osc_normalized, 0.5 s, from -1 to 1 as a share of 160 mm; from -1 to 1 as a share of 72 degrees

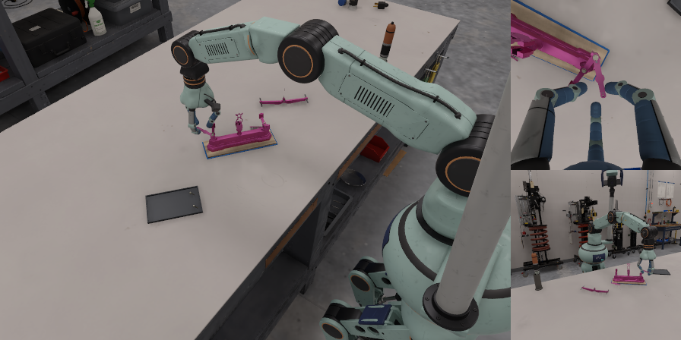R 666 38 87, 0 0 -100, 65 76 0, 32, tips 0 -24 147, 21 12 146, -20 12 146. Base. Camera -14 649 836, 42 -54 -73, -79 -61 -1

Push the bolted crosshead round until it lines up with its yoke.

[-0.004, -0.010, -0.001, 0.000, 0.000, -0.026, 0.56, 0.000, 0.000, 0.000, 0.000, 0.000, 0.000, 0.000, 0.000, 0.000, 0.000, 0.000, 0.000]
